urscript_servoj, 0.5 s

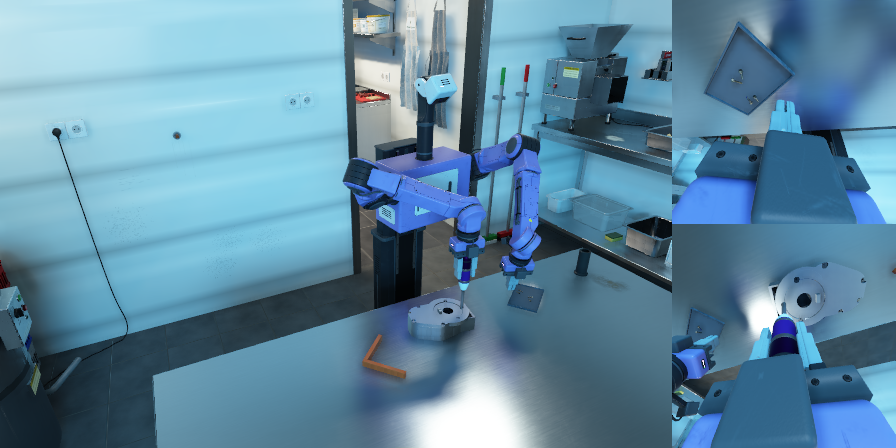R joints 134 37 48 110 -38 -82 94, 464 -158 196, 0 0 -100, -27 -96 0, 35. L joints 124 -6 29 87 -5 -69 32, 460 63 70, -24 11 -96, -45 -89 1, 2. Torso joints 700. Base. Camera 1367 -1051 964, -81 41 -43, 47 88 -5
servoj([2.3331, 0.6424, 0.8341, 1.9253, -0.6563, -1.4255, 1.6431]) # right
rq_move(160) # right
servoj([2.1647, -0.0979, 0.5015, 1.5187, -0.0946, -1.2039, 0.5654]) # left
rq_move(251) # left
set_torso([0.700])
set_base([0.000, 0.000, 0.0000])

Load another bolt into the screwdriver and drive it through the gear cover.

servoj([2.3244, 0.6415, 0.8320, 1.9235, -0.6616, -1.4195, 1.6391]) # right
rq_move(187) # right
servoj([1.9985, -0.0996, 0.4622, 1.2264, 0.4259, -1.4870, 1.1477]) # left
rq_move(255) # left
set_base([0.000, 0.000, -0.0005])
